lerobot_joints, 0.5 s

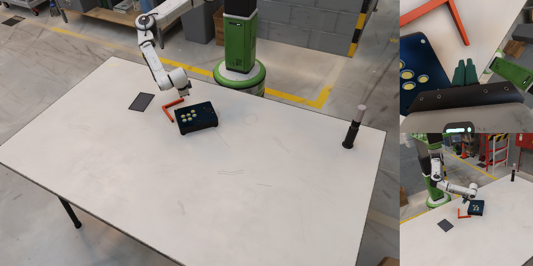R joints 34 80 -111 84 -86 98 100, 709 33 870, -46 -27 -85, -61 -60 52, 6. Torso joints 453. Base. Camera 1733 795 1897, -57 -39 -73, -48 87 -9
{"j1.pos": 33.6, "j2.pos": 80.1, "j3.pos": -111.4, "j4.pos": 84.2, "j5.pos": -85.8, "j6.pos": 97.6, "j7.pos": 100.2, "grip.pos": 6, "t1.pos": 452.7, "forward.pos": 0.0, "left.pos": 0.0, "turn_left.pos": 0.0}

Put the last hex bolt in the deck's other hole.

{"j1.pos": 23.0, "j2.pos": 79.0, "j3.pos": -106.3, "j4.pos": 80.3, "j5.pos": -86.8, "j6.pos": 93.7, "j7.pos": 70.1, "grip.pos": 4, "t1.pos": 452.7, "forward.pos": 0.0, "left.pos": 0.0, "turn_left.pos": 0.0}
